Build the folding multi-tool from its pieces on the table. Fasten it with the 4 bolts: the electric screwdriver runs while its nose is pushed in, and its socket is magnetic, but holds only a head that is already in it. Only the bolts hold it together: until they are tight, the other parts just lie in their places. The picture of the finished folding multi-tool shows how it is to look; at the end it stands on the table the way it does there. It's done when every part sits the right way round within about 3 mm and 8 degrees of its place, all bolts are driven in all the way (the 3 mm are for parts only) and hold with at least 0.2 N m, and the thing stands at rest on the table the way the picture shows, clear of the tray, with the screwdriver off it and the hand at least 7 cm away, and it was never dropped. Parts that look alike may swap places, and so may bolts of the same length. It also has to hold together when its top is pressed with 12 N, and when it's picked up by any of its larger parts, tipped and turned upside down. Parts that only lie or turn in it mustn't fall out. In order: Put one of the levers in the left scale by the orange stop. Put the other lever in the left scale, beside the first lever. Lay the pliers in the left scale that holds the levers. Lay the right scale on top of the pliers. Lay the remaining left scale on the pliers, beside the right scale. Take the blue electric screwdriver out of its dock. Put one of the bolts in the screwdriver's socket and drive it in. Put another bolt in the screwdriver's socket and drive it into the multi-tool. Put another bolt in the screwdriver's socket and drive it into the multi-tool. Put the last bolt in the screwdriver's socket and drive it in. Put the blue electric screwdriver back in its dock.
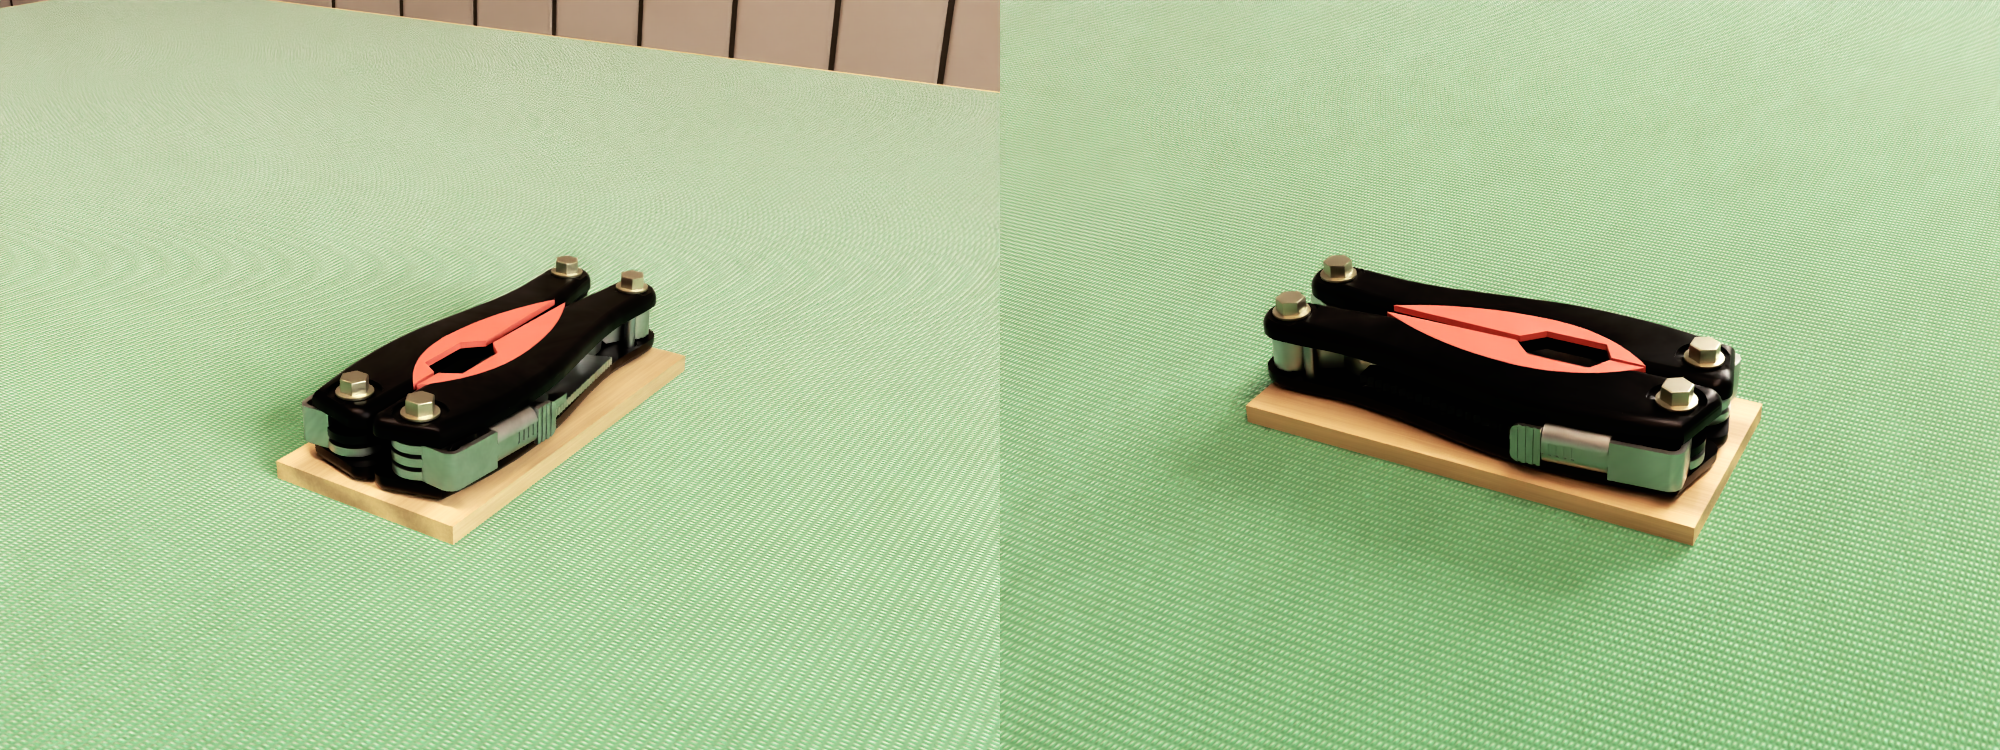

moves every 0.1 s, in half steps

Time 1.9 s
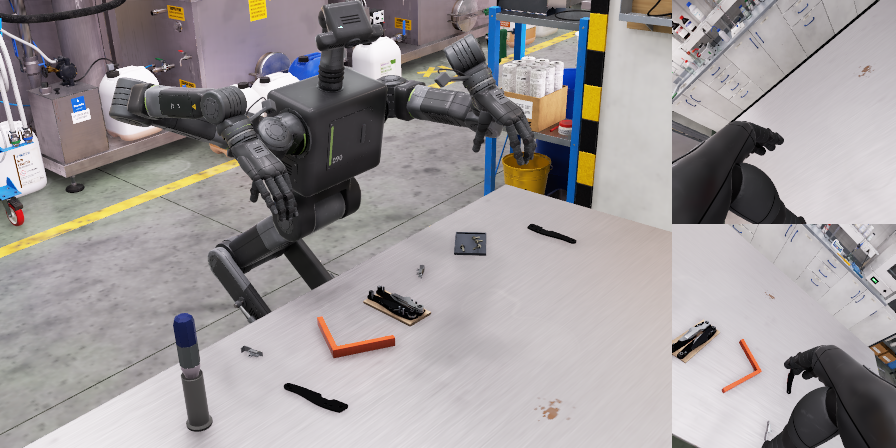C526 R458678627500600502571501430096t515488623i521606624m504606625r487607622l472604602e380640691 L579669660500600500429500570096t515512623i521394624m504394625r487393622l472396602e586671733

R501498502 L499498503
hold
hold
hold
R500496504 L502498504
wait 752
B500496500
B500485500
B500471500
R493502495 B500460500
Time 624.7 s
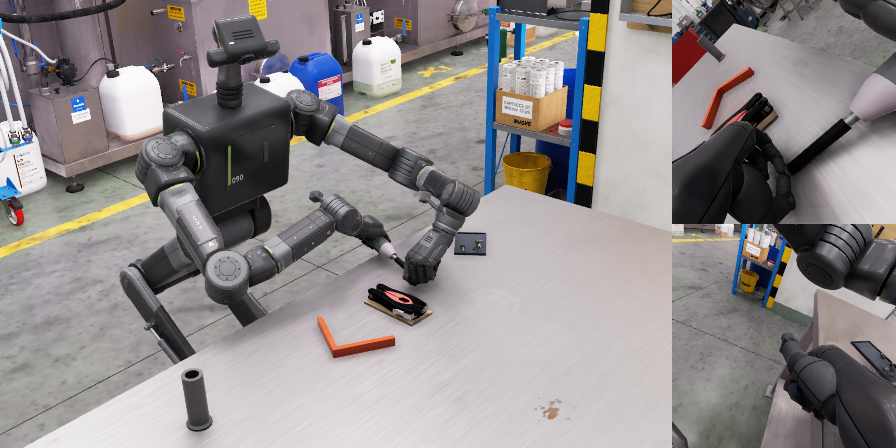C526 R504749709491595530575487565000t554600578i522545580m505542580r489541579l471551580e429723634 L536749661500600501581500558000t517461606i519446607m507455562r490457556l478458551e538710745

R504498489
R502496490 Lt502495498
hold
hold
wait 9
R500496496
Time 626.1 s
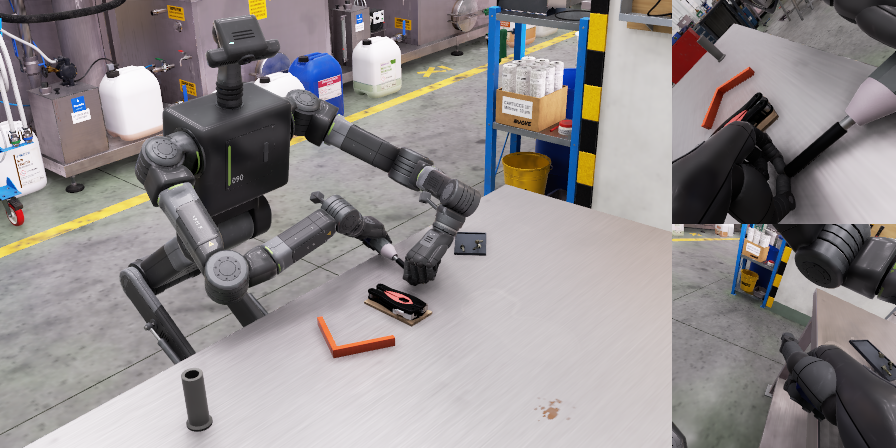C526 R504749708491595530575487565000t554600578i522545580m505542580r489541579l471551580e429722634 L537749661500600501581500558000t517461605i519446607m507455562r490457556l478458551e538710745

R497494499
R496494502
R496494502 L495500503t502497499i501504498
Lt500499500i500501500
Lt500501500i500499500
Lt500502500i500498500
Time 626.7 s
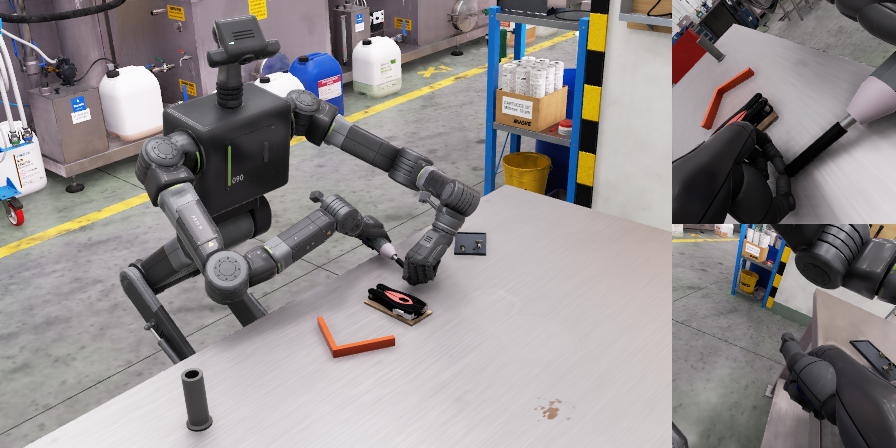C526 R504749708490595530575487564000t554600578i522544580m505542580r489541579l471551580e429723634 L536749662500600501581500558000t517461606i519445607m507455562r490457556l478458551e538711746

Lt500503500i500497500
Lt500503500i499497500
Lt500506501i499494500m500501503r500501502l500501501
Li499493501m500501506r500500504l501502505
Lt501503501i499493501r500501504l500501503
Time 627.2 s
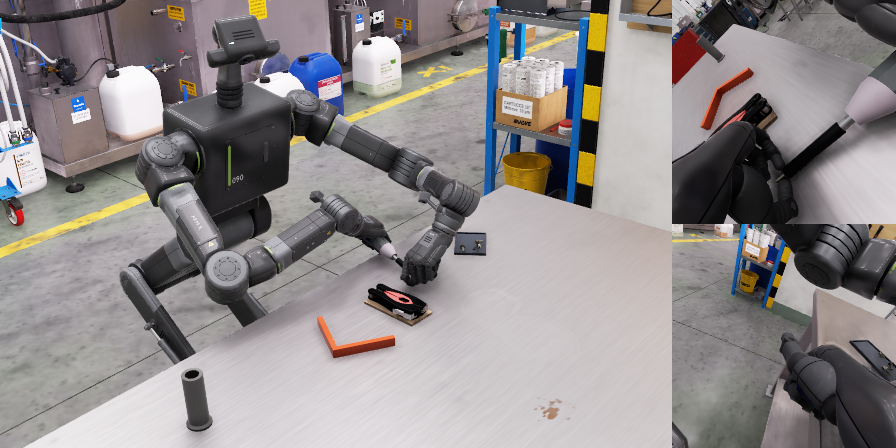C526 R504749708490595530575487564000t554600578i522544580m505542580r489541579l471551580e429723634 L536749662500600501581500558005t517467606i518439607m507456566r490458559l478459554e538711746

Lt501502501i499495502m500500506r500502507l501502505
Li499496502m500500506l500501504
L497496499
L497494499m499501504r500500502l500500502
Li499499501
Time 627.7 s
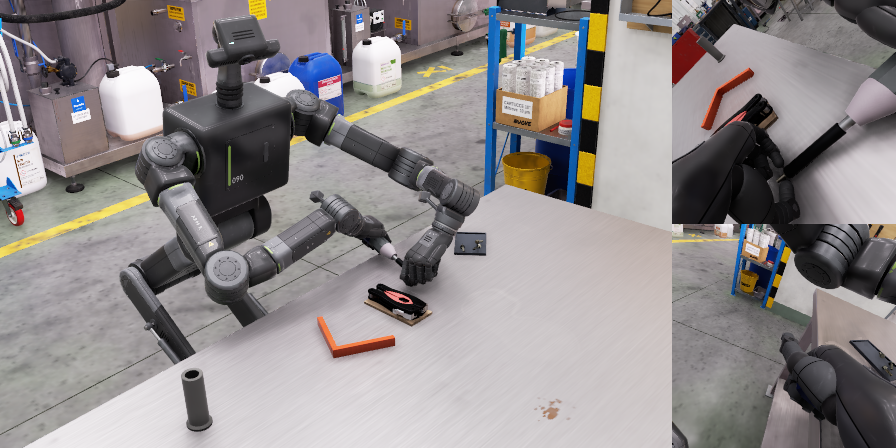C526 R504749708490595530575487564000t554600578i522544580m505542580r489541579l471551580e429723634 L536749662500600501581500558008t518468607i517435608m506456574r490460565l478461559e538711746

Li500500501r500500501l501500501
L497496499
Li500501501
Li500501500
Li500502499
Li500502499
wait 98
R496494502 L498494501
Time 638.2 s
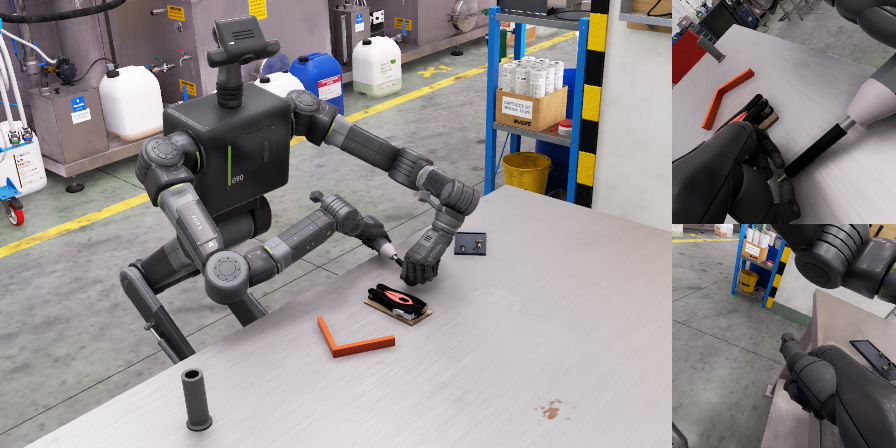C526 R504749708490595530575487564000t554600578i522544580m505542580r489541579l471551580e429723634 L536749661500600501581500558007t518469607i518437608m506457574r490460566l479461559e538710746

R494488505 L498488501
R492478511 L497480499499500503500
R487466515 L493468495499498507500
R484456517500500500500 L485458487499494512500
R482446513505500502500 L479450479500492518500
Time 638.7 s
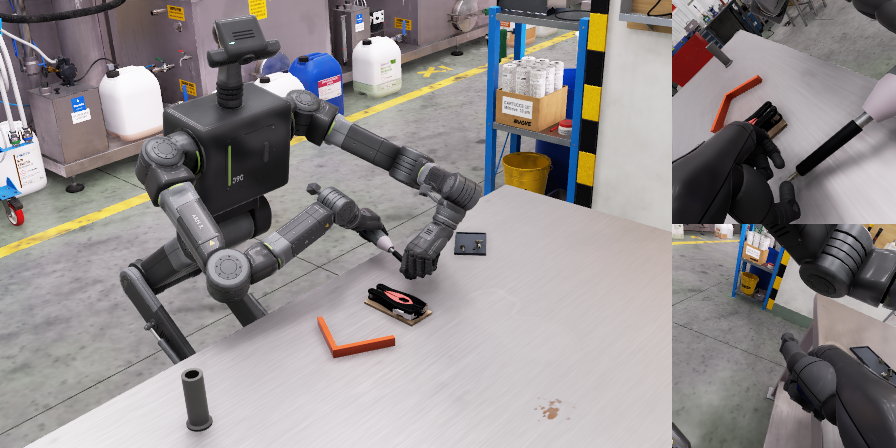C526 R502743711490595531575487564000t554600578i522544580m505542580r489541579l471551580e430721633 L535743660495600500580504560007t518469607i518437608m506457574r490460566l479461559e538709745

R485438505512500506500e507480488 L472450469501490526500e496484469
R490430489519502511500 L467454458502486532500
R499426474526502516500 L461460452502484537500
R503424461529502519500 L457466452500484538500
R503424456532502520500 L456470450499484538500
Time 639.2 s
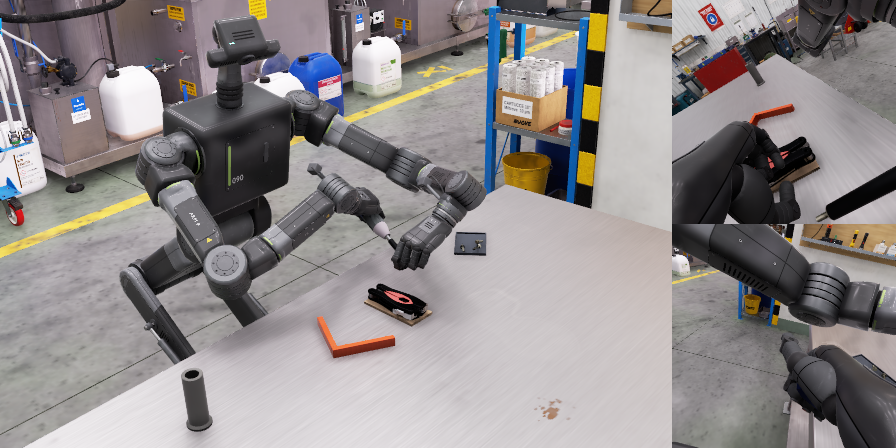C526 R500727708480585548578484561000t554600578i522544580m505542580r489541579l471551580e431717630 L526732650468595499569524569007t518469607i518437608m506457574r490460566l479461559e535708736

R502426453532502520500 L454478451500484538500
R503428450532502520500 L453486449499484536500
R504428445532502520500 L453496454499486536500
R508430443534504519500 L458506458500486531500
R509432445531504518500 L469516468501490524500
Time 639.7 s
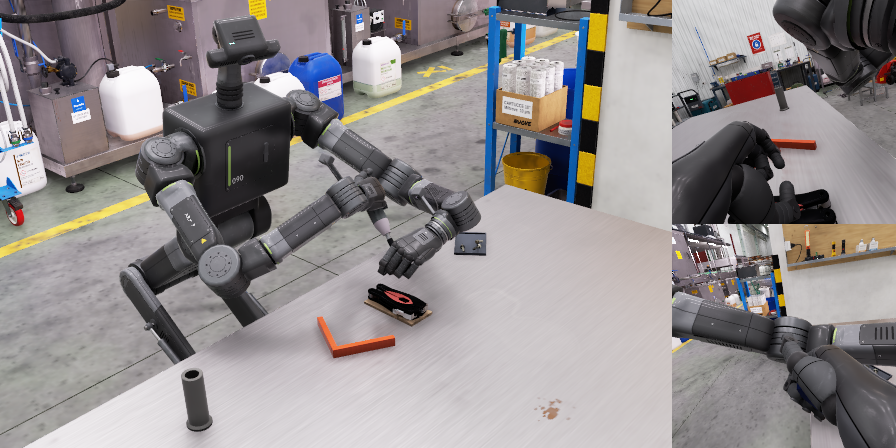C526 R501708696468562571583482553000t554600578i522544580m505542580r489541579l471551580e429716629 L514730637441580493549543576007t518469607i518437608m506457574r490460566l479461559e528713728

R509434445532502520500i500500497 L478520477500492518500
R507434446532502520500 L489516490
R506438444532502520500 L493512499499498503500
R505440440531502518500m500500496 L496504502
R504446438531502518500e502490495
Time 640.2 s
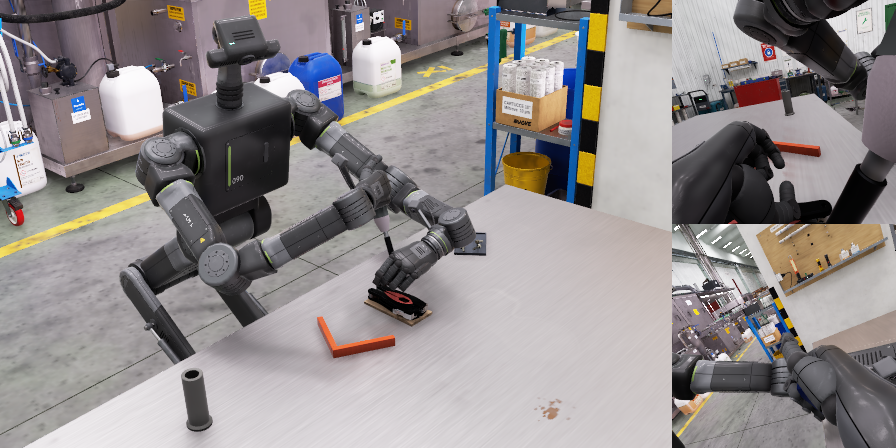C526 R503692682461532586587482546000t554600578i522544580m505542580r489541579l471551580e430714628 L511733634434575491542547578007t518469607i518437608m506457574r490460566l479461559e525716727

R503448437534502519500
R502454435532502520500
R504466438529502519500
R504478445526502516500
R505494455521502512500
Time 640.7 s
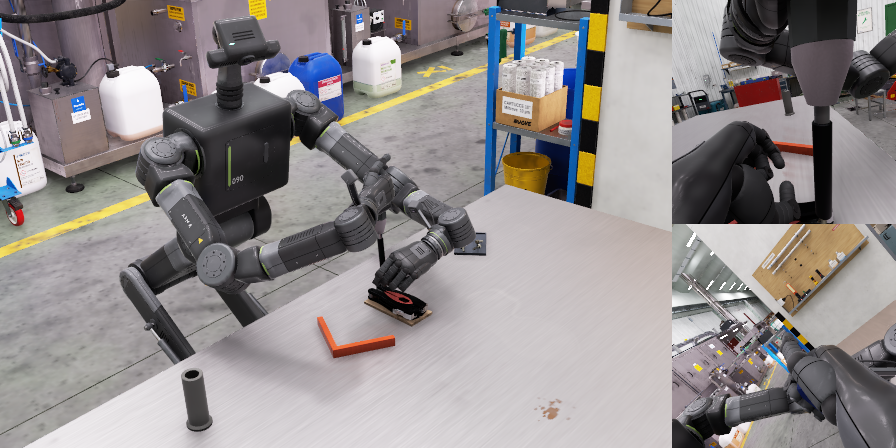C526 R504681666461500592591486539000t554600578i522544580m505542579r489541579l471551580e430713627 L511733634435575490542547578007t518469607i518437608m506457574r490460566l479461559e525716727

R503502470512500507500
R502508486
R500504496500500500500
hold
hold
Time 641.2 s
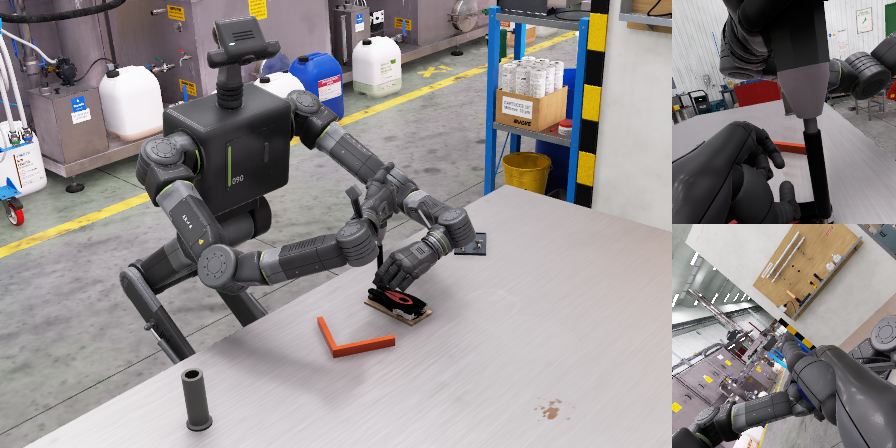C526 R505682661461493592592487538000t554600578i522544580m505542579r489541579l471551580e431714628 L511733634435575490542547578007t518469607i518437608m506457574r490460566l479461559e525716727

hold
hold
hold
hold
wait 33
R497498504
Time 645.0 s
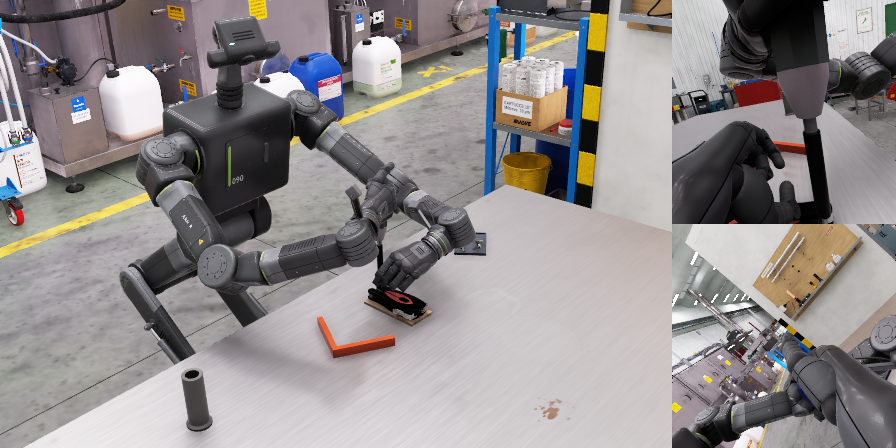C526 R505682661461493592592487538000t554600578i522544580m505542579r489541579l471551580e431714628 L511733634435575491542547578007t518469607i518437608m506457574r490460566l479461559e525716727

R495500504
R494502505
hold
R497496504
hold
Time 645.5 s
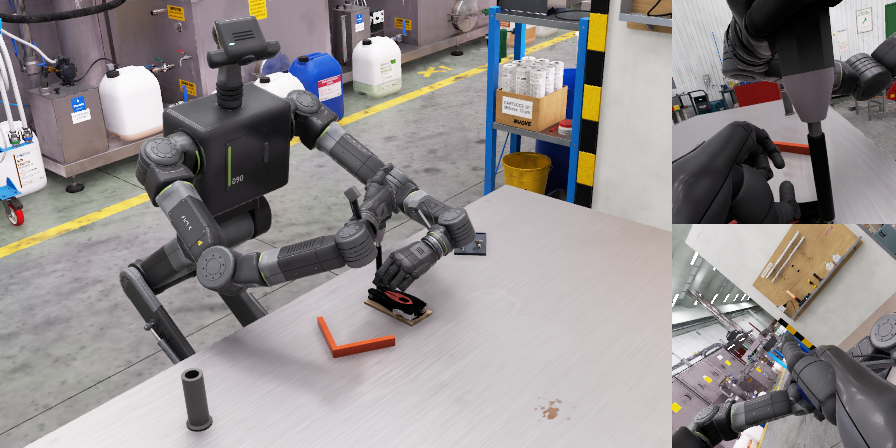C526 R505683662461493592592487538000t554600578i522544580m505542579r489541579l471551580e430715628 L511733634435575491542547578007t518469607i518437608m506457574r490460566l479461559e525716727

hold
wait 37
R498498501
R498500501
hold
R499500503
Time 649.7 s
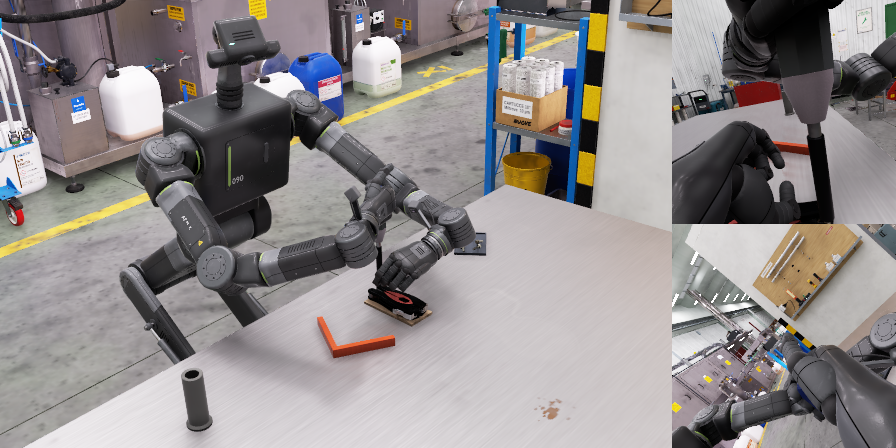C526 R505684662461493592592487538000t554600578i522544580m505542579r489541579l471551580e430715628 L511733634435575491542547578007t518469607i518437608m506457574r490460566l479461559e525716727

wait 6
R498498501
hold
hold
hold
hold
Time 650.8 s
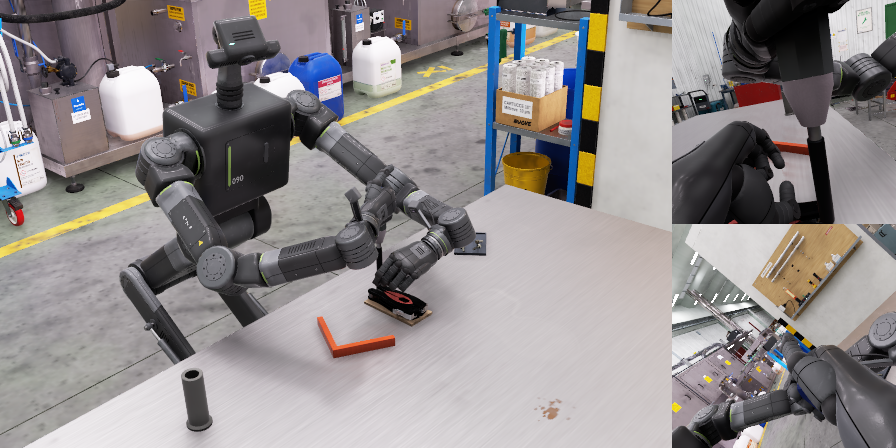C526 R505684661461493592592487538000t554600578i522544580m505542579r489541579l471551580e430715628 L511733634435575491542547578007t518469607i518437608m506457574r490460566l479461559e525716727

hold
hold
hold
R496496502
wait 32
R498498501
hold
R498500501i500500497
Re499494498
R499500503
